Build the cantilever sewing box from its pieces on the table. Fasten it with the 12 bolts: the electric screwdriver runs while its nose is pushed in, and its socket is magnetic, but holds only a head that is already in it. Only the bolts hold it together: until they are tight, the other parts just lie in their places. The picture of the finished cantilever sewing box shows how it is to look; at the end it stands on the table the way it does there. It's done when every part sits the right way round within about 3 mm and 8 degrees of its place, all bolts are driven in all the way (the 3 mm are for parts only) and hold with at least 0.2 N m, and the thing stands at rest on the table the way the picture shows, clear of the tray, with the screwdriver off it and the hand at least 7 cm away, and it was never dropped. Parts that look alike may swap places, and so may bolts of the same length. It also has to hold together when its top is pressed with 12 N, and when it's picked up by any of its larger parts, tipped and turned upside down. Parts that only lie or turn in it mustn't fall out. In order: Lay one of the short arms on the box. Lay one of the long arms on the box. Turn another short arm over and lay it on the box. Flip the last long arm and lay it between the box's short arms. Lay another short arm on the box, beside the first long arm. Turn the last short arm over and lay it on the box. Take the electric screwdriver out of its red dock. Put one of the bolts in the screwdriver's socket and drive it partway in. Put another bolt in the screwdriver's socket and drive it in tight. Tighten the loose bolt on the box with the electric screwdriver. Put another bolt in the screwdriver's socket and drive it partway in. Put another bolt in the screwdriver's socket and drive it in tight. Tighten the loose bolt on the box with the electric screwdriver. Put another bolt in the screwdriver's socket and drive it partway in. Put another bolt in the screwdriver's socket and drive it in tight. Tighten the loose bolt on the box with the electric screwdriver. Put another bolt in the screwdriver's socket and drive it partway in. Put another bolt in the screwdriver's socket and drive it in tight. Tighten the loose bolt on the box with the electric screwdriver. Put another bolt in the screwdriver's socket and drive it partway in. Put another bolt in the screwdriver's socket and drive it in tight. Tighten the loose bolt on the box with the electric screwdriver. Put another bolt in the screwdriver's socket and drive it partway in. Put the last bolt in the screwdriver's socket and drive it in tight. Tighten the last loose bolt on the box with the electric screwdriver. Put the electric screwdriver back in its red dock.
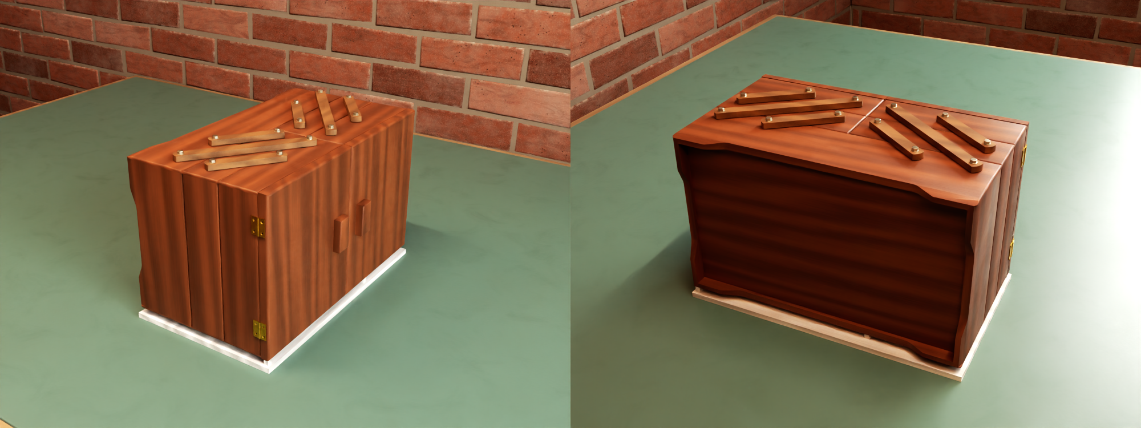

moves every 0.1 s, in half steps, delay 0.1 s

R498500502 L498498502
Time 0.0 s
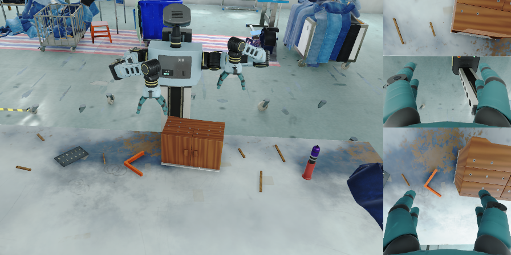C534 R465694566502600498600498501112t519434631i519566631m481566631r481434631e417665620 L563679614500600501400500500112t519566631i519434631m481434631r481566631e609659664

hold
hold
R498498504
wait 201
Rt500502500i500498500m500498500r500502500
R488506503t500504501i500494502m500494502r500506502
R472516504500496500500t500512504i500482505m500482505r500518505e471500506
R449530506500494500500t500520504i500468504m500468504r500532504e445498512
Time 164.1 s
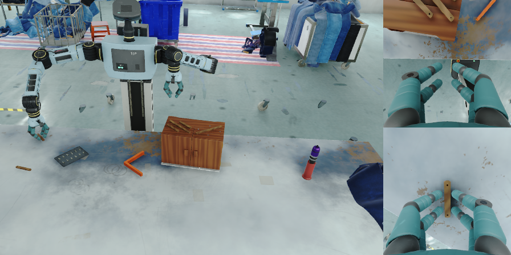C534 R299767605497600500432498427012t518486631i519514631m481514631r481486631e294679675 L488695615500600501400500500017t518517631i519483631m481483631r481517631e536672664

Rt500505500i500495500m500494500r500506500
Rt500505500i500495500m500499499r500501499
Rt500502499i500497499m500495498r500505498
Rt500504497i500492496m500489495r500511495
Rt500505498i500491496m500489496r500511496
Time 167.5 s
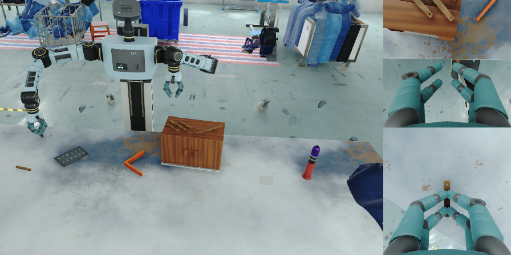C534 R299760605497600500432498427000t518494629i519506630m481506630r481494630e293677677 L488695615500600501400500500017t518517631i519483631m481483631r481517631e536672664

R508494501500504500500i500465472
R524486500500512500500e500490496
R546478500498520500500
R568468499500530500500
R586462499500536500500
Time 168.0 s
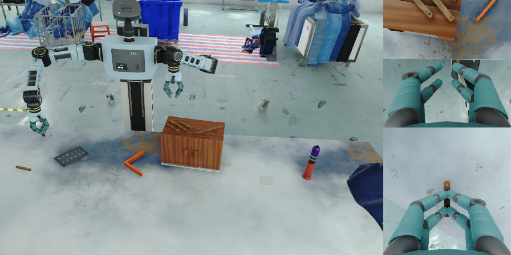C534 R305757604497600500425498434000t518494629i519506630m481506630r481494630e293676676 L488695615500600501400500500017t518517631i519483631m481483631r481517631e536672664

R598458498500540500500
R603458496500542500500
R603460496500544500500
R601460496500544498500
R598460498500544498500
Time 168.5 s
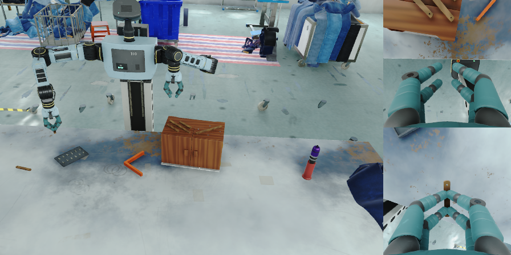C534 R326749603497600501408498460000t518494629i519506630m481506630r481494630e295674671 L488695615500600501400500500017t518517631i519483631m481483631r481517631e536672664

R598458498500542500500t500523485
R598458498500542500500e526484452
R598458498500542500500 Le500500498
R598458498500542498500e532482448
R598460498500542498500 Le498508496
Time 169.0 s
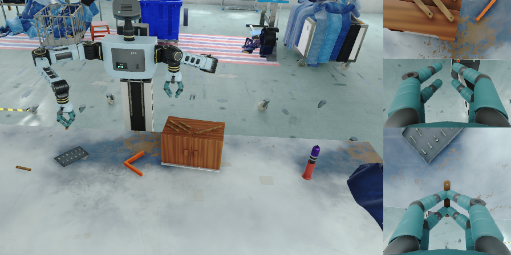C534 R347740602498600502401498490000t518494629i519506630m481506630r481494630e300672662 L488695615500600501400500500017t518517631i519483631m481483631r481517631e536672664

R603460496500544498500e543482441
R603462496500544500500 Le498508496
R603458494500544500500e553478440
R601458496500542500500
R599456494500542500500
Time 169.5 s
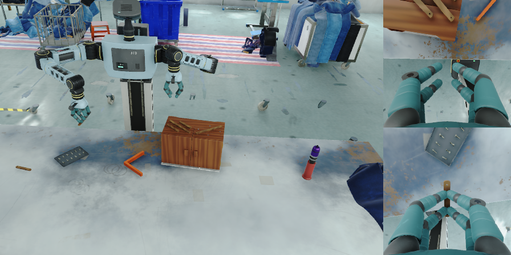C534 R368732601498600503402498521000t518494629i519506630m481506630r481494630e310669650 L488695615500600501400500500017t518517631i519483631m481483631r481517631e536672664

R597454496500542498500
R597454496500542498500
R596454498498542498500
R598458498498542500500e576474458
R598460498498544500500
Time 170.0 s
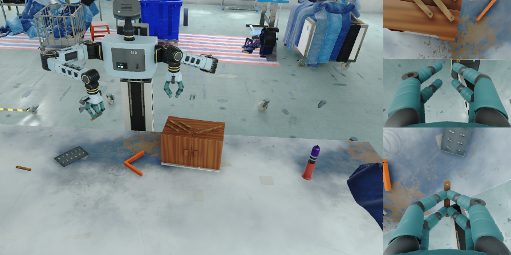C534 R389722599499600503413498550000t518494629i519506630m481506630r481494630e324665639 L488695615500600501400500500017t518517631i519483631m481483631r481517631e536672664

R599464496500544500500
R599462494500542500500
R599460496500542500500
R598458498498542500500
R594458499498540498500
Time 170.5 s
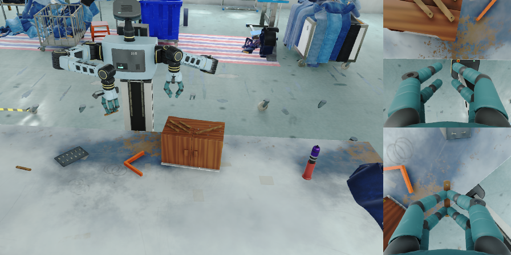C534 R410714598500600504433497574000t518494629i519506630m481506630r481494630e342660633 L488695615500600501400500500017t518517631i519483631m481483631r481517631e536672664

R584462501498536498500
R568472501498530498500
R548480502498522500500
hold
R508494501
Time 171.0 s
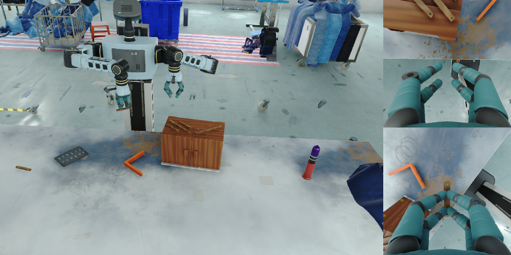C534 R424709598500600503450497586000t518494629i519506630m481506630r481494630e356657632 L488695615500600501400500500017t518517631i519483631m481483631r481517631e536672664

hold
hold
hold
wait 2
B501503500
B502509500
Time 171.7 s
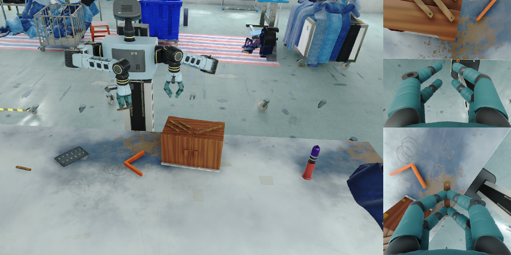C534 R424708598501600503450498587000t518494629i519506630m481506630r481494630e356657632 L488695615500600501400500500017t518517631i519483631m481483631r481517631e536672664

B503517500
B505525500
R506500502500500500500 B507532500
B508538500
B509544500
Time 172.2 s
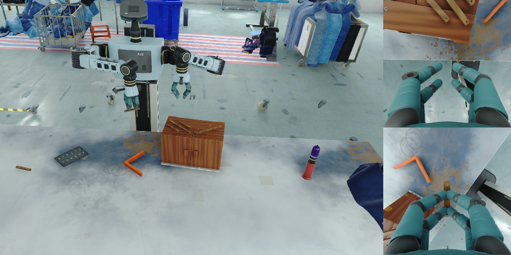C534 R439708594501600503450498587000t518494629i519506630m481506630r481494630e371657628 L503695612500600501400500500017t518517631i519483631m481483631r481517631e551672661

B510550500
B511554500
B512558500
B512561500
B513562500
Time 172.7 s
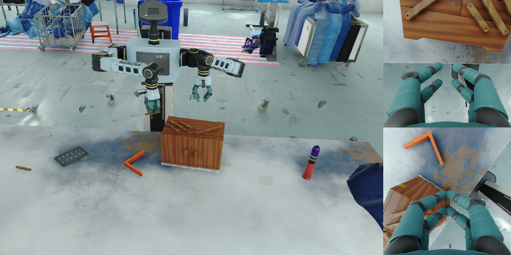C534 R469709588501600503450498587000t518494629i519506630m481506630r481494630e400657622 L532695605500600501400500500017t518517631i519483631m481483631r481517631e580672654

B513563500
B513563500
B512561500
B512559500
B511556500
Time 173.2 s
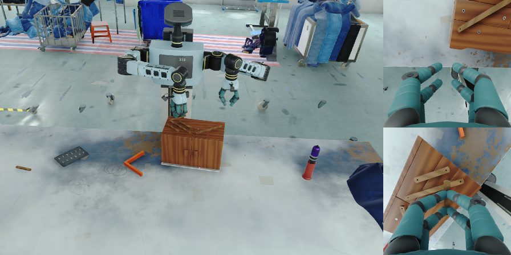C534 R502709581501600503450498587000t518494629i519506630m481506630r481494630e433657615 L566695598500600501400500500017t518517631i519483631m481483631r481517631e614672647

B511552500
B510547500
B509542500
B507535500
B506528500
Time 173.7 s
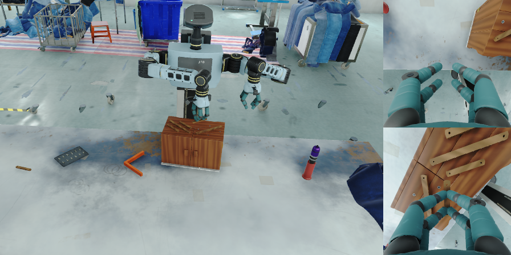C534 R527709575501600503450497587000t518494629i519506630m481506630r481494630e457657609 L590695592500600501400500500017t518517631i519483631m481483631r481517631e638672642

B504521500
B502514500
hold
hold
hold
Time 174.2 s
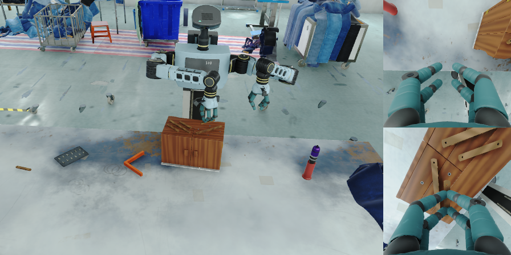C534 R533708574501600503450498587000t518494629i519506630m481506630r481494630e464657608 L596695592500600501400500500017t518517631i519483631m481483631r481517631e644672640

hold
hold
hold
hold
hold
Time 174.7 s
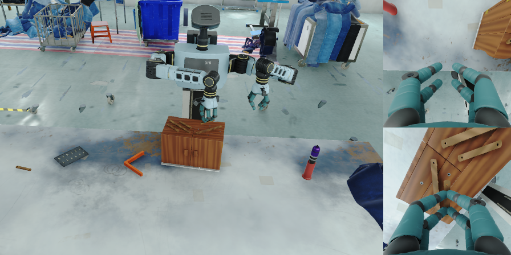C534 R533709574501600503450498587000t518494629i519506630m481506630r481494630e464657608 L597695591500600501400500500017t518517631i519483631m481483631r481517631e644672641

hold
hold
hold
hold
hold
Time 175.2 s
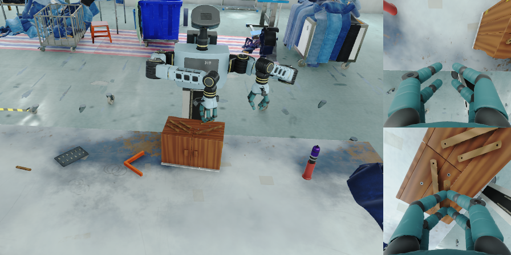C534 R533708574501600503450498587000t518494629i519506630m481506630r481494630e464657608 L596695592500600501400500500017t518517631i519483631m481483631r481517631e644672641

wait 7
R496502502
R490512501
R484524501
R482530501
R482532501500498500500
